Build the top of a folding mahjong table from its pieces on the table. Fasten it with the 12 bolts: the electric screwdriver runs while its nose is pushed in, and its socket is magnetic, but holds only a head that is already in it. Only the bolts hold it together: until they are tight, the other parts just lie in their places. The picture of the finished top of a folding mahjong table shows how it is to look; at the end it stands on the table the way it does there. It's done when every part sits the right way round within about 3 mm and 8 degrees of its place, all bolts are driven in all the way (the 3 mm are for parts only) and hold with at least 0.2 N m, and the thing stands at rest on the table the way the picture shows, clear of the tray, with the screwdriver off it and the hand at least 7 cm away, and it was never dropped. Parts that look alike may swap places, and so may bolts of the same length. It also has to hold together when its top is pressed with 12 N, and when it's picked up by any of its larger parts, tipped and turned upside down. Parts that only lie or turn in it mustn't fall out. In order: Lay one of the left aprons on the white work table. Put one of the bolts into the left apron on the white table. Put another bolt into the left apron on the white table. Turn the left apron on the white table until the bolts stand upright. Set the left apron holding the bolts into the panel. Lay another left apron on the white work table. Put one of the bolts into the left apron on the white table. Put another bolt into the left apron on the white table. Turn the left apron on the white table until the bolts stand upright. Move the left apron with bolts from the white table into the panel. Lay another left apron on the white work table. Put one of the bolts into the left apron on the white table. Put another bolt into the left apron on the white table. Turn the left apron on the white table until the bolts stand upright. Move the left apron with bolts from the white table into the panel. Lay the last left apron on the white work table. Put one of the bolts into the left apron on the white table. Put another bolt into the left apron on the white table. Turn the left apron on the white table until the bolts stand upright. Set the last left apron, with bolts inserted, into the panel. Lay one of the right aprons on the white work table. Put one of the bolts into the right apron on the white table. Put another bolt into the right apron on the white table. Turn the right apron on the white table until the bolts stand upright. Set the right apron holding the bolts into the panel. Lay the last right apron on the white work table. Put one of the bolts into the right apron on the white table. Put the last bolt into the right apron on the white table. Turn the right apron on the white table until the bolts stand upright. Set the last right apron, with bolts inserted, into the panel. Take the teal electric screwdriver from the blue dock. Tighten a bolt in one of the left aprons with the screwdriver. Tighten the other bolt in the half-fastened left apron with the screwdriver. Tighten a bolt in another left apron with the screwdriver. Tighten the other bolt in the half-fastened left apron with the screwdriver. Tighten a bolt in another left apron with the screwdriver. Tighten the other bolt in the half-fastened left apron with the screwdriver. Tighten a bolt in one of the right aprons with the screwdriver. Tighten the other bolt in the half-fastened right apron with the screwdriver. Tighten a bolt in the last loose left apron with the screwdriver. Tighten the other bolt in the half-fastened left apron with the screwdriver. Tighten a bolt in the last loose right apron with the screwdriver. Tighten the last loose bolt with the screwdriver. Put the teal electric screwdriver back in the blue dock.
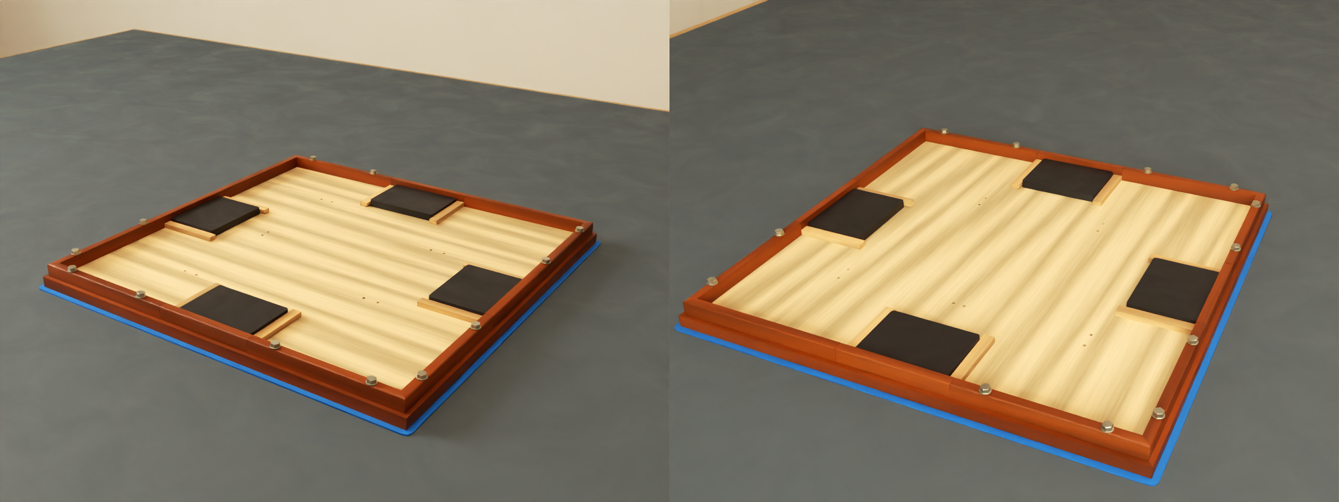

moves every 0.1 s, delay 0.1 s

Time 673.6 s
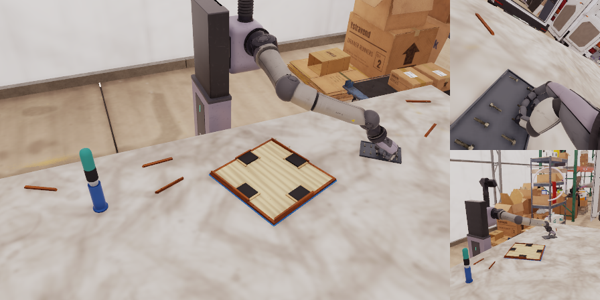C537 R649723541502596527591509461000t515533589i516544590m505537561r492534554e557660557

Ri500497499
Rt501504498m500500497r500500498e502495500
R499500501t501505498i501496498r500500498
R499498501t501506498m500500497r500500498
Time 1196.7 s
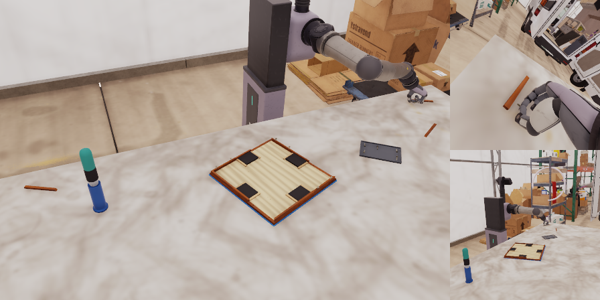C537 R711722636500599514600501492000t515534590i516545591m506537557r492535550e633655586

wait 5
R499500501
R500500502
R500501503
R501502504
R501502504499500501500
R501501504
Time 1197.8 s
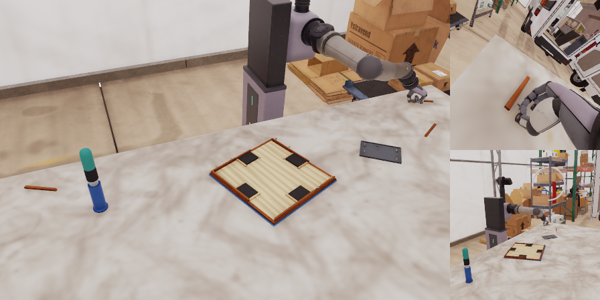C537 R712723637500599514600501492000t515534590i516545591m506537557r492535550e634654587

R501500504
R500499504
hold
R499498503
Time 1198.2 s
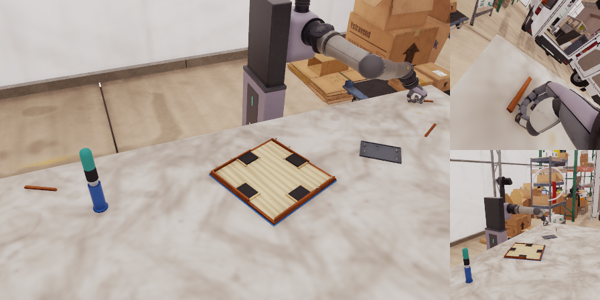C537 R712723638499599513600502491000t515534590i516545591m506537557r492535550e635654587

R499498503
R499498503
hold
R500499502
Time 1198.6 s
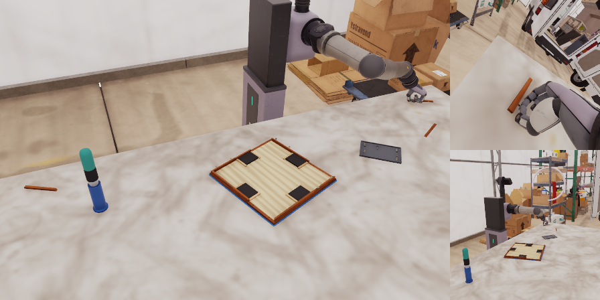C537 R712723639499599513600502492000t515534590i516545591m506537557r492535550e635654587

R500500502
R501500503
R500501503
R500500503
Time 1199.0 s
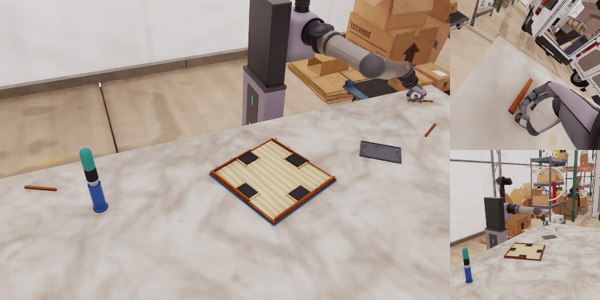C537 R712723639500599513600502492000t515534590i516545591m506537557r492535550e636654588

hold
R500499502
hold
hold
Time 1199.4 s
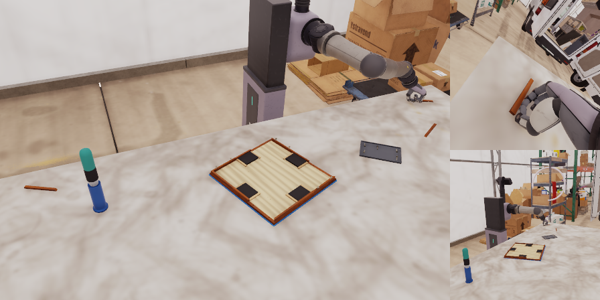C537 R712723640499599513600502491000t515534590i516545591m506537557r492535550e636653588

hold
hold
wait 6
Rt500501499i500499500
Rt500501500
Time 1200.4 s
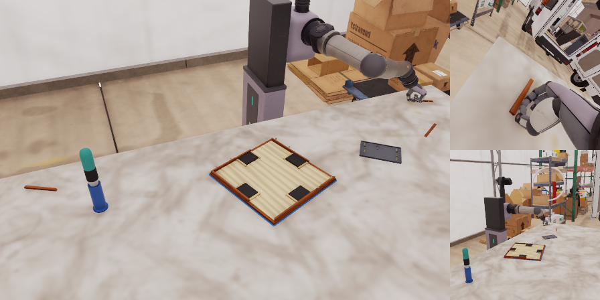C537 R712723640500599513600502492000t515534590i516545591m506537557r492535550e636653588

Rt500499500i500501500
Rt500498500i500502500
Rt500496500i500504500
Rt500495500i499505500m500500501r500500501
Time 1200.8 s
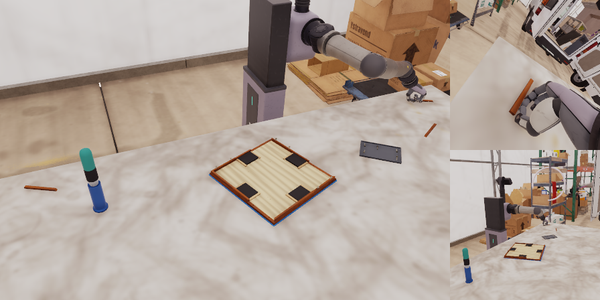C537 R712723640500599513600502492000t515533590i516547591m506537557r492535550e636653588

hold
Rm500500502r500499502
Rm500500503r500499503
R499500500t500499500m499500504r500499503
R499500498
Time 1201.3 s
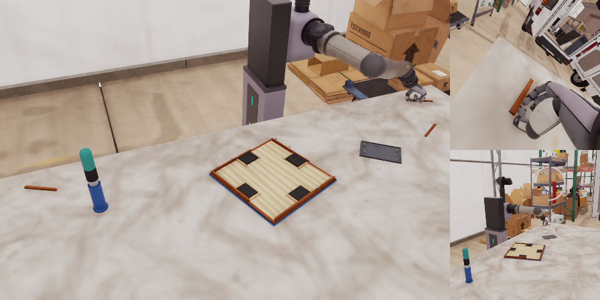C537 R712723640499599513600502492003t515529590i515551591m506537559r492534553e636653588

R498500494r500500502
R498500490m500500501
R498499489
R499499491
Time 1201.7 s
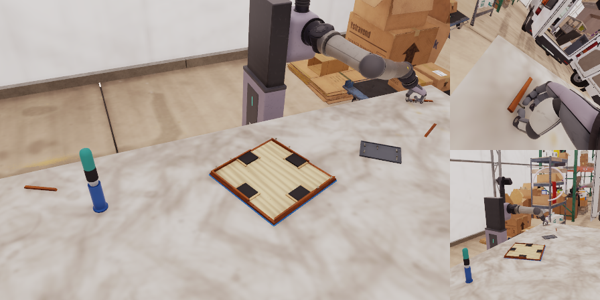C537 R712723638500599513600502492003t515528590i515551591m505537562r492534555e634654587

R499499494
R500500496
hold
hold
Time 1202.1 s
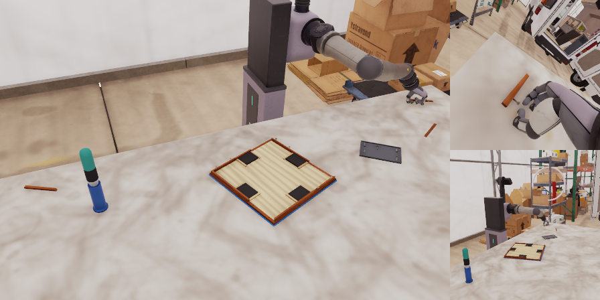C537 R712723635500599513600502492003t515528590i515551591m505537562r492534556e633655586

hold
R499499501t500504500i501495500
hold
Ri501495500
Rt499503501i500495500
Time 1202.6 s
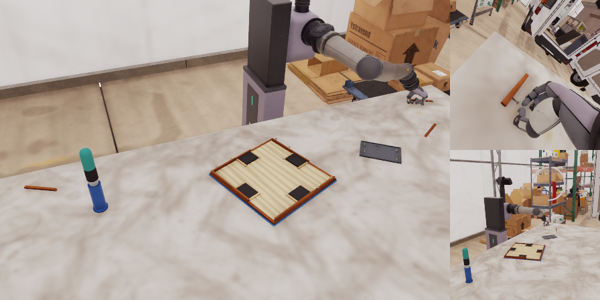C537 R712723635500599513600502492000t515531590i516547592m505537562r492534556e633655586

Ri500495500
Rt500503501
Rt500504500
Rt501503498i501497498r500500499
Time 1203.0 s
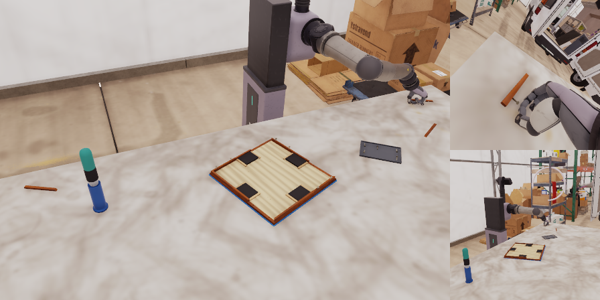C537 R712723635500599513600502492000t514534591i516543592m505537562r492534556e633655586

R500500503t501504497i501495497m500500497r500500497
R500500504
R500500506r500500498
R500499507i501496498m500500497r500500498
R500499508r500500498
